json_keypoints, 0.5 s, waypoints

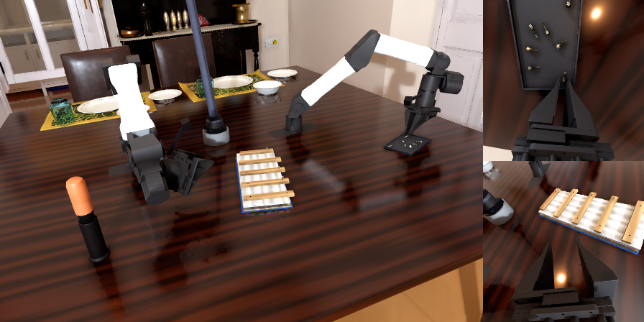R 326 -128 99, -31 81 -50, 94 35 -2, 45. L 325 612 24, 4 -20 -98, -98 -19 0, 13. Camera 1188 -324 542, -84 29 -46, 36 93 -7
{"right": {"points": [363.3, -225.1, 158.9, 296.0, -139.2, 99.3, 356.7, -116.9, 98.2]}, "left": {"points": [321.1, 635.9, 141.7, 309.3, 608.6, 24.3, 341.4, 614.9, 24.1]}}

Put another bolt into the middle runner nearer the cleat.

{"left": {"points": [321.7, 637.8, 133.5, 309.0, 609.3, 16.5, 341.2, 615.3, 16.1]}}
